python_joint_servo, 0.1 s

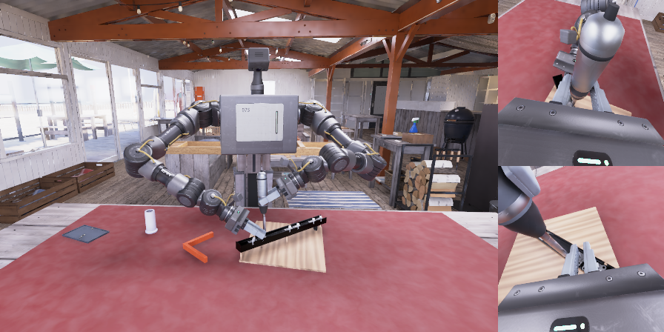R joints 62 40 -102 104 -4 -5 -119, 510 -49 74, 30 83 -47, 94 -34 0, 11. L joints 55 26 -61 106 -55 -1 -126, 471 -40 182, -3 -85 -52, -99 9 -9, 35. Torso joints 734. Base. Camera 1359 -188 527, -96 11 -24, 11 99 0
right.servo_j([1.080, 0.697, -1.775, 1.815, -0.076, -0.084, -2.079])
right.gripper.move(0.011)
left.servo_j([0.967, 0.454, -1.067, 1.843, -0.956, -0.024, -2.200])
left.gripper.move(0.035)
torso.move(0.734)
base.move(0.000, 0.000, 0.000)

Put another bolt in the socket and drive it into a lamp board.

right.servo_j([1.080, 0.693, -1.780, 1.809, -0.085, -0.090, -2.078])
left.servo_j([0.964, 0.455, -1.068, 1.837, -0.953, -0.019, -2.208])
left.gripper.move(0.000)
